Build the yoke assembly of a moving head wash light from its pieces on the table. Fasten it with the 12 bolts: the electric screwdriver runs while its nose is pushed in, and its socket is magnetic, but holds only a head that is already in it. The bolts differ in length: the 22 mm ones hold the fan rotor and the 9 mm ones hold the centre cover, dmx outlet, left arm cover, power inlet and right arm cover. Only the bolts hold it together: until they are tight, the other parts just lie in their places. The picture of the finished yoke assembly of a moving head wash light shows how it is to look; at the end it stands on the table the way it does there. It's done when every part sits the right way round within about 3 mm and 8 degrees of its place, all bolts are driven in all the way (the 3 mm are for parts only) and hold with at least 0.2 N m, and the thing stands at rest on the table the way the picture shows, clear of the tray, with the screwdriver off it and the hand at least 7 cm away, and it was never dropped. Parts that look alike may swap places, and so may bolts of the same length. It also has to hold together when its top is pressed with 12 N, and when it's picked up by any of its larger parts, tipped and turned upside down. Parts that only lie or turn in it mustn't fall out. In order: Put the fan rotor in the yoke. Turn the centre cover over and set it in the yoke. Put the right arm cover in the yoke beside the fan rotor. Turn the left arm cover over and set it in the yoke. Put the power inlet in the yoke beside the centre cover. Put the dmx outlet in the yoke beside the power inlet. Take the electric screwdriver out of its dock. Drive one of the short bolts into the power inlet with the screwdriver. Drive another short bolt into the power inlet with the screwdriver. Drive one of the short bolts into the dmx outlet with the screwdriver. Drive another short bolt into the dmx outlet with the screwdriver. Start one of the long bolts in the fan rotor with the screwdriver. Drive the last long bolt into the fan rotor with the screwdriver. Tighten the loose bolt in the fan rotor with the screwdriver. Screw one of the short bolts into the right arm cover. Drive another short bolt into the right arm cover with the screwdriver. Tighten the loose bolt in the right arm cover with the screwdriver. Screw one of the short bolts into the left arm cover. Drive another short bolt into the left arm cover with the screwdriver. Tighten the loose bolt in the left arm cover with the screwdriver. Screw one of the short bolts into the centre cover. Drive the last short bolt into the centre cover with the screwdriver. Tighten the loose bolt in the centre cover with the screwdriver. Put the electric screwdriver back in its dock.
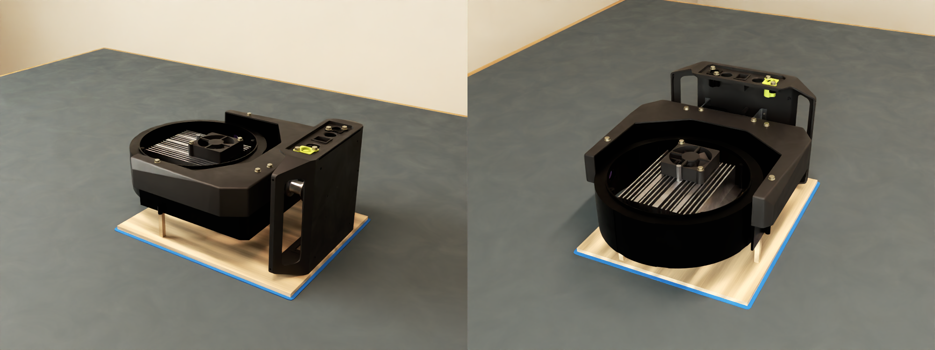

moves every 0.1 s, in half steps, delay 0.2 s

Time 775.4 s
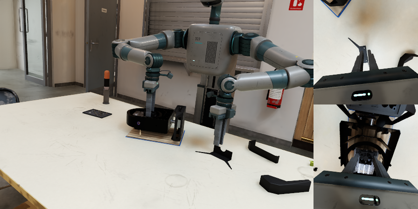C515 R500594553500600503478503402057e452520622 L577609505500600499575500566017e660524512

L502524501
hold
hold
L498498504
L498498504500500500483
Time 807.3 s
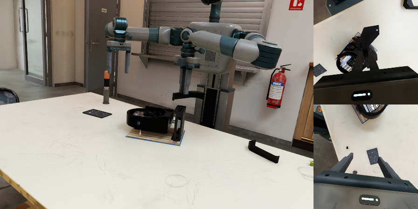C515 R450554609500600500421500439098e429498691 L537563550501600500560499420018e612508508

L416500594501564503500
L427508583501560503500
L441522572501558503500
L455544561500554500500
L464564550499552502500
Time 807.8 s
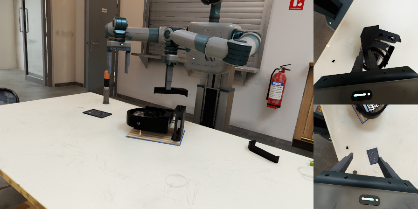C515 R450554609500600499421500439098e429498691 L518564571501600501511500401018e583509518

L475576537499544502500
L483580523501536503500
L492576512502522501500
L497570507502514501500
L500556504
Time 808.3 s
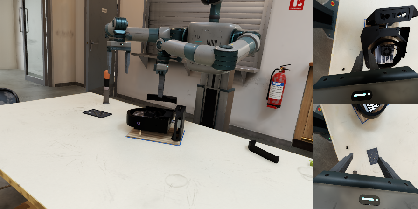C515 R450554609500600499421500439098e429498691 L512579579501600501481501402018e576517523

L501540503
L504522502
L504510502499500502500
hold
hold
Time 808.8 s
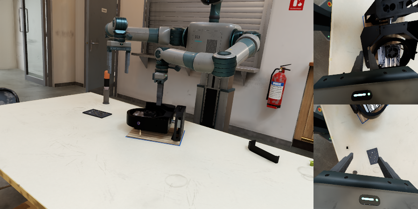C515 R450554609500600499421500439098e429498691 L512588579501600501478501402018e576522524

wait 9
L503500499501500498500
L502504496
L501506494503500497500
L496506494505500498500
L494504493505498498500
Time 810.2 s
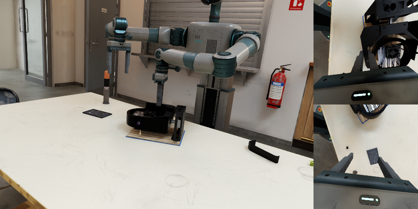C515 R450554609500600499421500439098e429498691 L512589579501600501478501402018e577523524

L494500493504498500500
L498500495504498500500
L498500495504498500500
L501500494
L501500494502498501500
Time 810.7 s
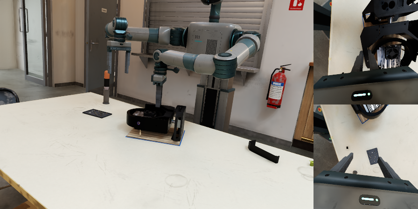C515 R450554609500600499421500439098e429498691 L511590577503600505479505402018e577524524

L501500494502498501500
hold
hold
hold
hold
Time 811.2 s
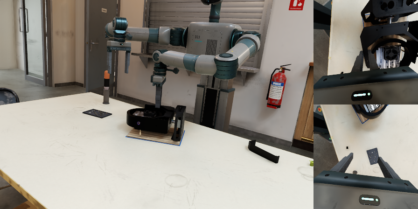C515 R450554609500600499421500439098e429498691 L510590576503600507481507402018e578524524

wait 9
L504498502501500503500
hold
hold
L504498500501502503500
hold
hold
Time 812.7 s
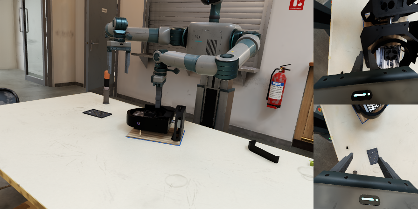C515 R450554609501600499421500439098e429498691 L510590576502600507480507402018e579524523

L503500499499500502500
L502502501499500502500
hold
L503502503
hold
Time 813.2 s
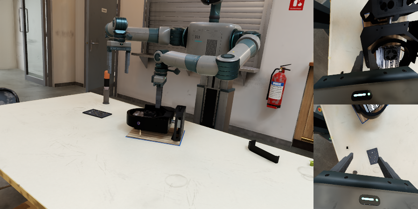C515 R450554609500600499421500439098e429498691 L511591576500600507480507402018e580524523

hold
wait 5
L502498501500502500500
L502500501497502501500
hold
L504500502497502501500
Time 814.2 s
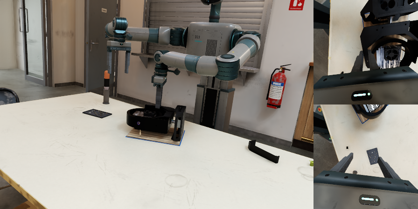C515 R450554609500600499421500439098e429498691 L511591577501600507479507402018e580525523

hold
L504500502497502501500
hold
hold
L502500501
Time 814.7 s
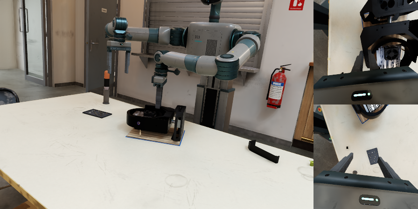C515 R450554609501600499421500439098e429498691 L511591577500600505478505403018e579524523

L502500501498500499500
hold
L502500501497500501500
L504502502
hold
hold
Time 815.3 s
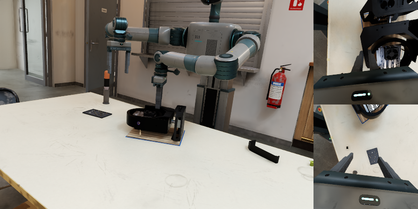C515 R450554609500600499421500439098e429498691 L511592577500600503478503403018e579524524

hold
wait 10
L502498501500500500508
hold
L502498501
hold
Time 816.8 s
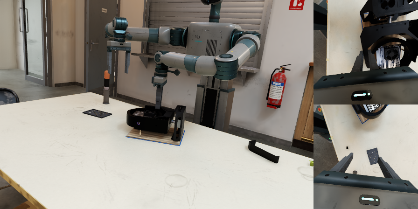C515 R450554609500600499421500439098e429498691 L511592577500600503478503403026e578524524

hold
L504496502497500501500
L505496502495500502500
L505498504492500503500
L504498506492500503500
L504498506493500501500
L502498505
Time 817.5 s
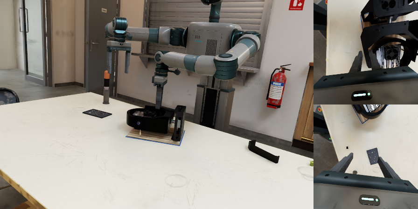C515 R450554609500600499421500439098e429498691 L511592577499600500478500402026e578524524

hold
L502498501
L503498499
hold
L501498498
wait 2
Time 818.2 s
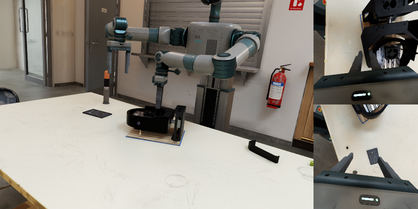C515 R450554609500600499421500439098e429498691 L511592577499600497478497403026e577524525

hold
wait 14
L503498499503500499500
L503500497
L503502497505500498500
hold
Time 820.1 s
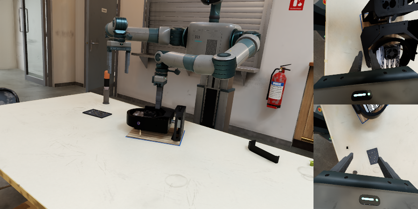C515 R450554609500600499421500439098e429498691 L511592577499600498478498402026e577524524

hold
hold
L502498501500500500496
hold
hold
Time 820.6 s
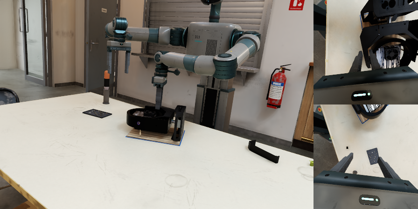C515 R450554609500600499421500439098e429498691 L511592577500600500478500402022e577524524

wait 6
L504498502500500500497
L504498502500500500496
L504498502
L504498502500500500497
hold
L504498502500500500496
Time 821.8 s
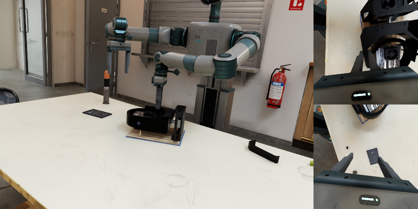C515 R450554609501600499421500439098e429498691 L511592577500600500478500402019e577524524

L504498502500500500508
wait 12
L504498502502500501515
L504498502502500501508
L504498502
L502498501500500500500
hold
L504498502498500499500
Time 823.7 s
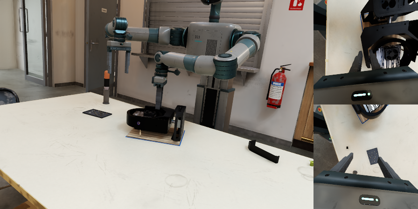C515 R450554609500600499421500439098e429498691 L511592577500600500478500402027e578524524

L505498504497500501500
L504500506496500500500
L504500506
L505500504496500500500
L505498504
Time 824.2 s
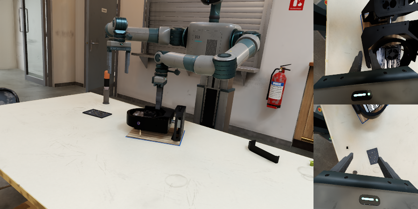C515 R450554609500600499421500439098e429498691 L511592577500600499478499402027e577524525

hold
hold
L504498502
hold
L503496499
hold
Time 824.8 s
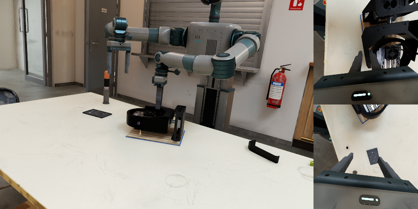C515 R450554609500600499421500439098e429498691 L511592578500600497478497403027e576524525

hold
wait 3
L504500502499500502500
hold
hold
hold
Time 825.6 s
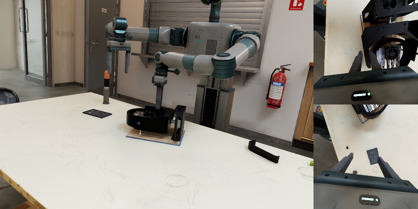C515 R450554609500600499421500439098e429498691 L511592577500600497478497402027e576524525

L502498501
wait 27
L504490502
L504478502
L504456500
L508438497500498500500
L520426489500490500500
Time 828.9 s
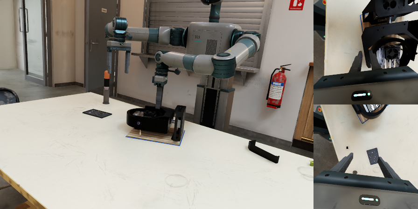C515 R450554609501600499421500439098e429498691 L511591578499600497478497403027e576523525

L535426481500480500500
L558426469502466501500
L577426460502456501500
L593432450502448501500
L604442446502442501490
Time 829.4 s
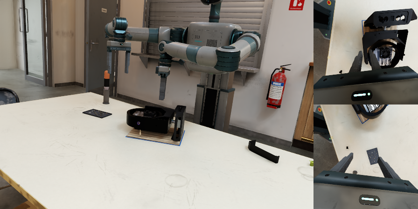C515 R450554609501600499421500439098e429498691 L517576574499600497491497400027e583513519

L611458440502440501500
L617476437502440501500
L621490432503440499500
L623498428503440499500
L619500427501440498500
